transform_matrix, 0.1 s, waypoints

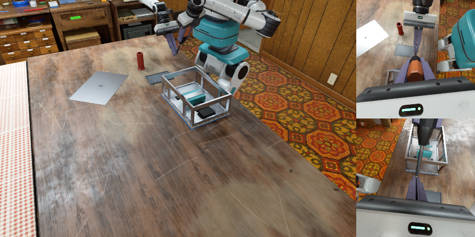R 390 41 920, 10 66 -74, 98 -17 -2, 2. L 410 131 1042, -11 -52 -85, -99 -4 16, 34. Base. Camera 1174 1041 1522, -48 -59 -65, -78 63 0
right matrix: 0.146 0.984 0.098 0.390 0.730 -0.175 0.661 0.041 0.668 -0.025 -0.744 0.920; gripper: 0.002
left matrix: 0.118 -0.987 -0.113 0.410 -0.854 -0.042 -0.518 0.131 0.506 0.158 -0.848 1.042; gripper: 0.034
base: 0.000 0.000 0.000

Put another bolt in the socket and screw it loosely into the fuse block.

right matrix: 0.147 0.984 0.099 0.390 0.732 -0.176 0.658 0.041 0.665 -0.024 -0.746 0.920; gripper: 0.000
left matrix: 0.137 -0.984 -0.114 0.410 -0.853 -0.058 -0.519 0.131 0.505 0.168 -0.847 1.043; gripper: 0.024
base: 0.000 0.000 -0.001
